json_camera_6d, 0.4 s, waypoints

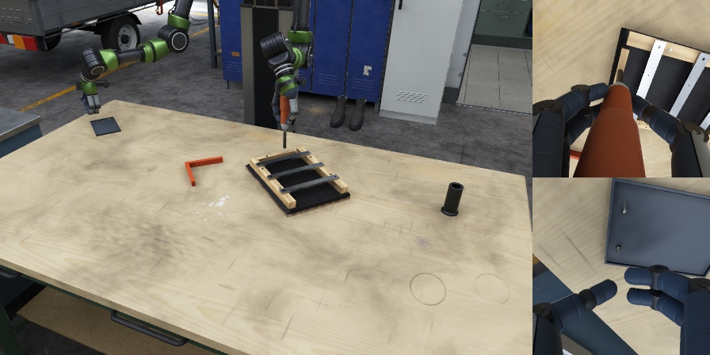R -718 -264 1772, -11 88 47, 67 41 -61, 7, tips 0 -13 130, 12 12 131, -12 12 131. L 63 -194 1443, -2 85 52, 56 44 -70, 19, tips 0 16 144, 12 -21 146, -12 -18 146. Base. Camera 764, 0 -85 -53
{"right": {"position": [-0.718, -0.264, 1.772], "rotation": [0.731, -0.248, 0.636, 0.674, 0.412, -0.614], "gripper": 0.007, "thumb": [0.000, -0.013, 0.130], "index": [0.012, 0.012, 0.131], "middle": [-0.012, 0.012, 0.131]}, "left": {"position": [0.063, -0.194, 1.443], "rotation": [0.825, -0.284, 0.488, 0.564, 0.439, -0.699], "gripper": 0.019, "thumb": [0.000, 0.016, 0.144], "index": [0.012, -0.021, 0.146], "middle": [-0.012, -0.018, 0.146]}, "base": [0.000, 0.000, 0.000]}

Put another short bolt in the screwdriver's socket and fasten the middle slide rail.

{"right": {"position": [-0.718, -0.264, 1.772], "rotation": [0.731, -0.248, 0.636, 0.674, 0.412, -0.614], "gripper": 0.007, "thumb": [0.000, -0.013, 0.130], "index": [0.012, 0.012, 0.131], "middle": [-0.012, 0.012, 0.131]}, "left": {"position": [0.063, -0.186, 1.447], "rotation": [0.826, -0.284, 0.487, 0.564, 0.439, -0.700], "gripper": 0.004, "thumb": [0.000, -0.003, 0.136], "index": [0.012, -0.001, 0.138], "middle": [-0.012, -0.003, 0.140]}, "base": [0.000, 0.000, 0.000]}
